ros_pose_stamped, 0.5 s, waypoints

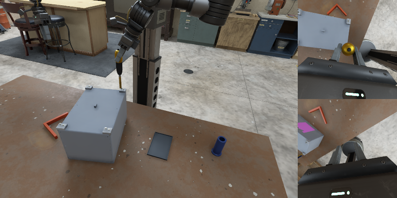R 470 -332 358, 11 21 -97, -19 -96 -23, 39. L 479 191 371, 17 -44 -88, -93 -37 0, 34. Base. Camera 1058 660 678, -72 -38 -58, -50 87 5
right_pose: {position: {x: 0.4697, y: -0.3324, z: 0.3577}, orientation: {x: -0.988, y: 0.102, z: -0.042, w: 0.110}}
right_gripper: {position: 0.0394}
left_pose: {position: {x: 0.4786, y: 0.1913, z: 0.3712}, orientation: {x: 0.802, y: -0.545, z: 0.200, w: 0.137}}
left_gripper: {position: 0.0340}
base: {forward: 0.0000, left: 0.0000, turn_left: 0.000}

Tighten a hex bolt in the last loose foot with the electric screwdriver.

right_pose: {position: {x: 0.4693, y: -0.3326, z: 0.3579}, orientation: {x: -0.988, y: 0.102, z: -0.042, w: 0.110}}
left_pose: {position: {x: 0.4777, y: 0.1906, z: 0.3700}, orientation: {x: 0.802, y: -0.546, z: 0.201, w: 0.137}}
left_gripper: {position: 0.0000}
base: {forward: -0.0001, left: 0.0000, turn_left: 0.000}
